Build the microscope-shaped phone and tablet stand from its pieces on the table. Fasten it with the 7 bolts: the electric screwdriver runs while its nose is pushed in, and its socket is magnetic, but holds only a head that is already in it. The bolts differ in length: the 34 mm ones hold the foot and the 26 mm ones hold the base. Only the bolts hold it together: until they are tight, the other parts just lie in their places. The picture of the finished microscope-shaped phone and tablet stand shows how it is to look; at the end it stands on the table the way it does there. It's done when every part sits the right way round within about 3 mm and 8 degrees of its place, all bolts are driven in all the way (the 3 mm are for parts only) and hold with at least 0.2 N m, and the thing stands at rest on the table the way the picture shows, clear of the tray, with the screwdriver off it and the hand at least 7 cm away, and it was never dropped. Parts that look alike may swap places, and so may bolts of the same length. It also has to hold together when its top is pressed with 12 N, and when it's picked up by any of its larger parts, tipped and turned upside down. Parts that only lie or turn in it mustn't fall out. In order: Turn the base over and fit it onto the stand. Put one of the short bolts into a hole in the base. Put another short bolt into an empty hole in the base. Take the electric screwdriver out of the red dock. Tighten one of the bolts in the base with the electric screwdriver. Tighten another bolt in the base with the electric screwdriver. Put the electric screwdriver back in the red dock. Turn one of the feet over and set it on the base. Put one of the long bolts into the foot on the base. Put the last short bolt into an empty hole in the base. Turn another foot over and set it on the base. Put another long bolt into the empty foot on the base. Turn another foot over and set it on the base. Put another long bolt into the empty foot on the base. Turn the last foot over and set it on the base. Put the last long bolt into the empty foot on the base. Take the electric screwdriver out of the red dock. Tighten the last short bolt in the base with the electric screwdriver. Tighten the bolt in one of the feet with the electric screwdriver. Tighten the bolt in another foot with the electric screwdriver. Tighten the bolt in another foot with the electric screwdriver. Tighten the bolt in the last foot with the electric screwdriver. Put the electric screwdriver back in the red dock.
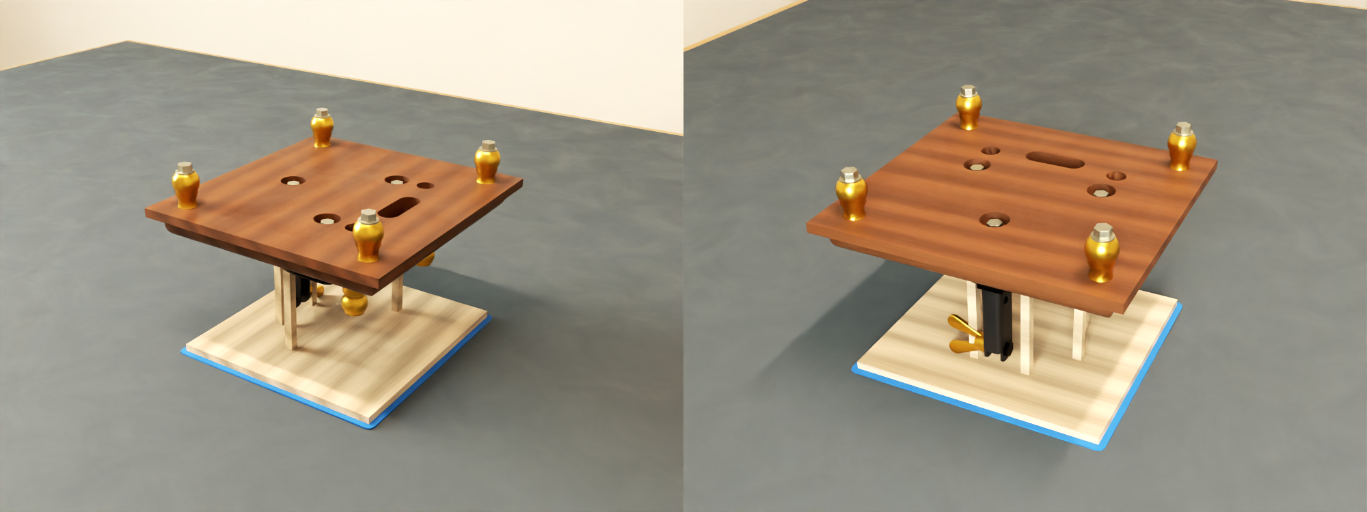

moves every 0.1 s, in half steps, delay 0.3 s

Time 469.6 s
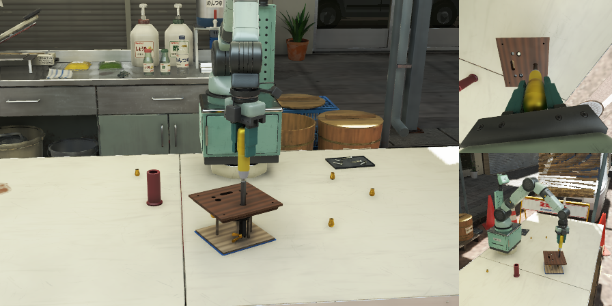C519 R514618580500600500567500426035e513516649

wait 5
Re515504497
hold
hold
R500506500
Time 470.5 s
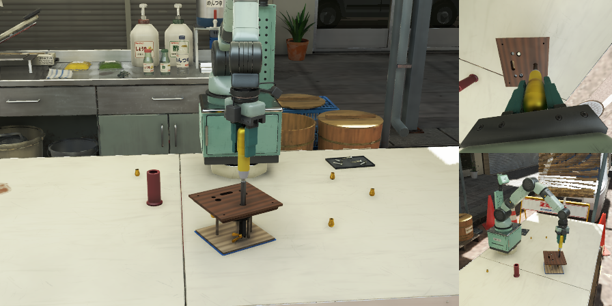C519 R513618580500600500566500425035e513516649

R500502500
R500498500
R500496500
R500494500
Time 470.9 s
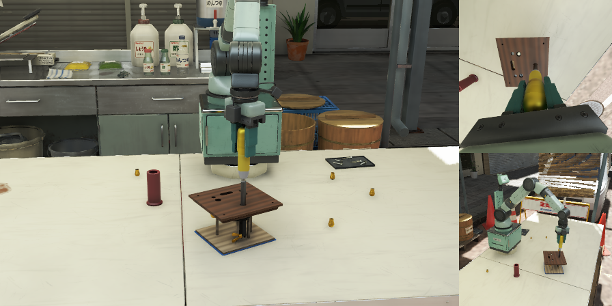C519 R513618580500600500566500425035e515516649

R500492500
R500488500
R502486501
hold
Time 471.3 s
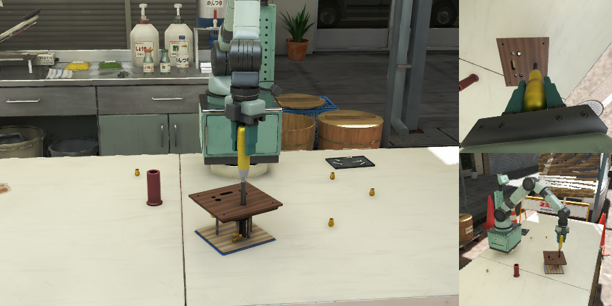C519 R514617580500600500566500425035e515516650

R500496500
hold
hold
hold
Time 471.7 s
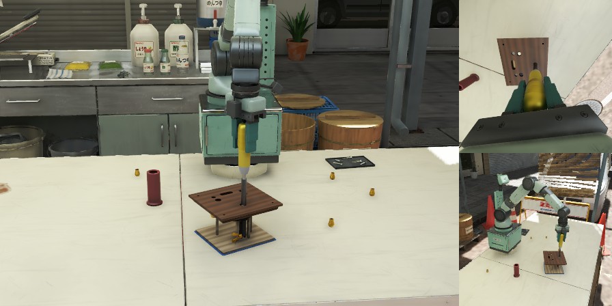C519 R514615580500600499566500425035e515515651

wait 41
R499496502
R499490502
R491482509500494500500
R478476520500486500500
R459476537500476500500
R443480553500468500500
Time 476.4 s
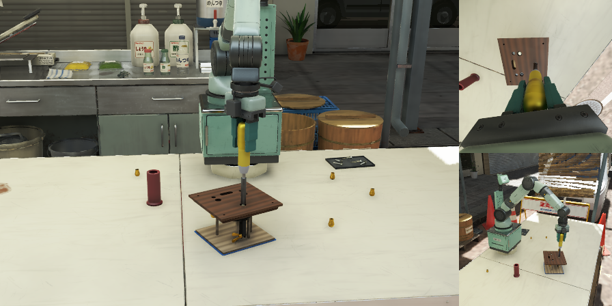C519 R514614580500600499566500425035e515515651

R434484562500466500500
R433488563502468501500
R434492562502470501500
R435496560502472501500
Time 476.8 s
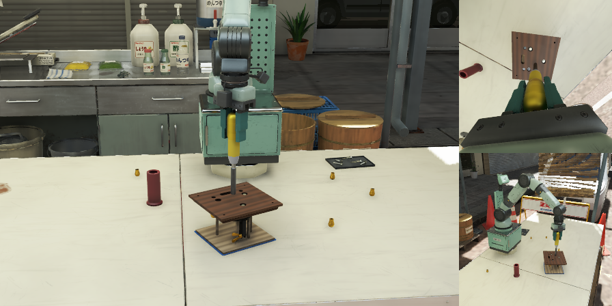C519 R505610587500600499578500437035e509509658

R428498563500472500500
R429500566501472498500
R429500566502472501500
R431500567502474501500
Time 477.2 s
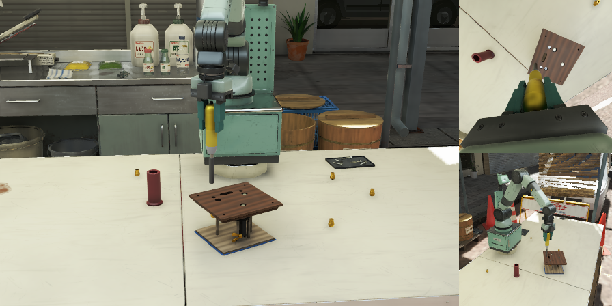C519 R491609601499600499590500456035e502503667

R431500562500474500500
R429502561500472500500
R431504558500472500500
R430504560502470501500
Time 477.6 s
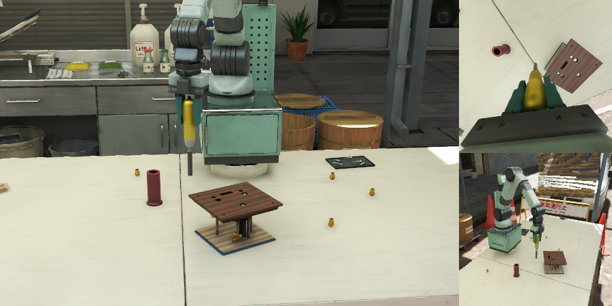C519 R476609614500600500597500475035e496499675

R435506555502470501500
R439510553500470500500
R450510545500472500500
R465506533500478500500
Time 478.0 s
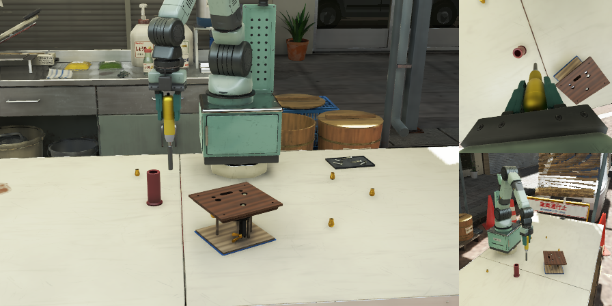C519 R461610627500600500600500496035e491497681

R477502521500486500500
R486500513500492500500
R494500506
hold
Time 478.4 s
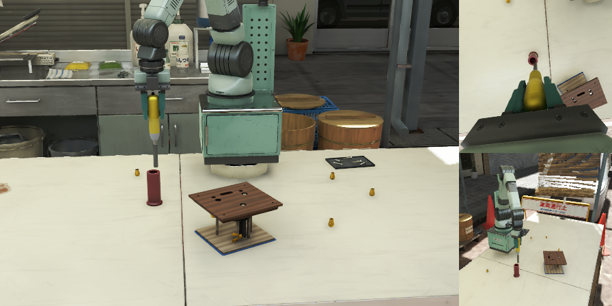C519 R451612637500600500599500516035e487497683

hold
hold
hold
hold
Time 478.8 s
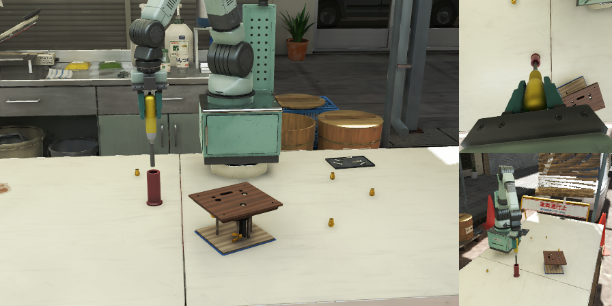C519 R449613638500600500598500519035e486497684

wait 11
R500500500
R502504501
R502512501
R502516501
R500520500
R501520498
R500526500
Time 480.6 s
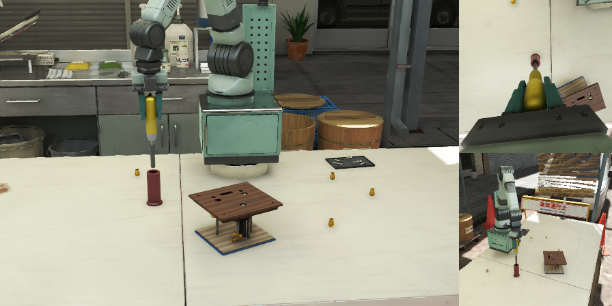C519 R449614639500600500598500519035e485498683

R500532500
R499544502
R499556502
R500560500
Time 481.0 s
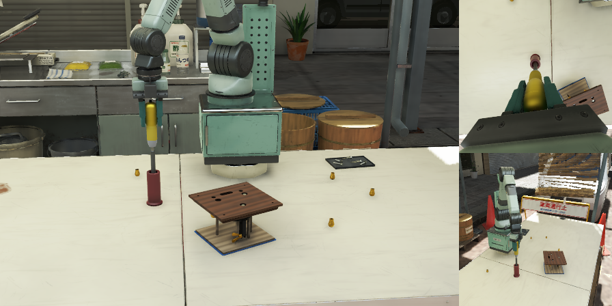C519 R449619639500600500598500519035e483499680

R501560498
R501548498
R500532500
R500516500
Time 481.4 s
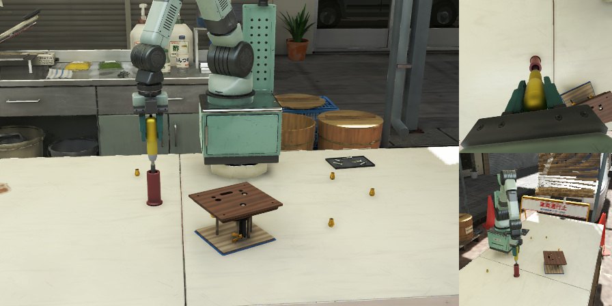C519 R449631639500600500598500519035e478504673

hold
hold
hold
hold
